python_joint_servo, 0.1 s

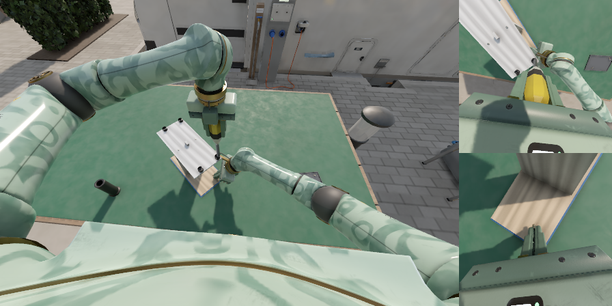R joints 40 5 -70 63 77 -57 -31, 406 95 21, 0 57 -82, 100 0 0, 2. L joints 83 25 -75 109 130 -128 128, 404 75 334, 1 0 -100, 1 -100 0, 33. Torso joints 412. Base. Head 5 57. Camera 112 7 676, 55 5 -84, 9 -100 0
right.servo_j([0.697, 0.080, -1.225, 1.102, 1.344, -1.003, -0.546])
right.gripper.move(0.002)
left.servo_j([1.448, 0.443, -1.317, 1.904, 2.262, -2.239, 2.234])
left.gripper.move(0.033)
torso.move(0.412)
base.move(0.000, 0.000, 0.000)
head.move(0.094, 0.991)

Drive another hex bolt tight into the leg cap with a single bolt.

right.servo_j([0.696, 0.077, -1.225, 1.096, 1.342, -1.001, -0.548])
right.gripper.move(0.000)
left.servo_j([1.454, 0.444, -1.316, 1.904, 2.268, -2.238, 2.233])
left.gripper.move(0.000)
